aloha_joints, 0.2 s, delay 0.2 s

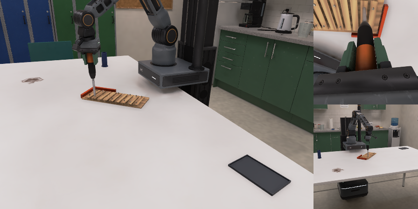R joints -14 28 97 -3 61 -44, 503 104 191, -10 -7 -99, 87 -50 -5, 33. Torso joints 480. Base. Camera 726 1208 469, -42 -81 -41, -89 45 3
[-0.252, 0.494, 1.691, -0.058, 1.072, -0.770, 0.35, 0.480, 0.000, 0.000, 0.000]

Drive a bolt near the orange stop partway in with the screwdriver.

[-0.252, 0.492, 1.694, -0.060, 1.071, -0.769, 0.00, 0.480, 0.000, 0.000, 0.000]
